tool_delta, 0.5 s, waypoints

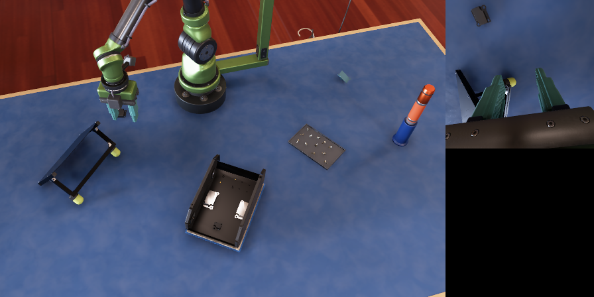R -278 963 788, 0 100 -1, 99 0 -13, 47. Camera 1086, 0 82 57, 100 0 0

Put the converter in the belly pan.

R581445545500500490500
